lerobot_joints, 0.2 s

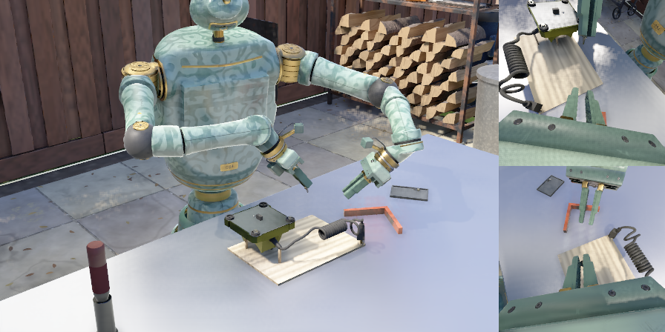R joints 89 21 -86 103 -123 61 -26, 486 86 913, 15 62 -77, 98 -2 18, 7. L joints 84 46 -83 74 156 -97 114, 523 200 875, -29 -66 -69, -91 42 -3, 15. Torso joints 256. Base. Camera 1804 -673 1623, -84 38 -40, 42 91 -2
{"right_j1.pos": 88.9, "right_j2.pos": 20.5, "right_j3.pos": -86.4, "right_j4.pos": 103.1, "right_j5.pos": -122.9, "right_j6.pos": 61.4, "right_j7.pos": -25.6, "right_grip.pos": 6, "left_j1.pos": 84.2, "left_j2.pos": 46.1, "left_j3.pos": -83.3, "left_j4.pos": 74.1, "left_j5.pos": 156.4, "left_j6.pos": -96.6, "left_j7.pos": 114.4, "left_grip.pos": 13, "t1.pos": 255.7, "forward.pos": 0.0, "left.pos": 0.0, "turn_left.pos": 0.0}

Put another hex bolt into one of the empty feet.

{"right_j1.pos": 93.3, "right_j2.pos": 26.1, "right_j3.pos": -87.6, "right_j4.pos": 107.2, "right_j5.pos": -117.9, "right_j6.pos": 69.3, "right_j7.pos": -27.7, "right_grip.pos": 0, "left_j1.pos": 84.2, "left_j2.pos": 46.0, "left_j3.pos": -83.3, "left_j4.pos": 74.0, "left_j5.pos": 156.5, "left_j6.pos": -96.6, "left_j7.pos": 114.4, "left_grip.pos": 13, "t1.pos": 255.8, "forward.pos": 0.1, "left.pos": 0.0, "turn_left.pos": 0.0}
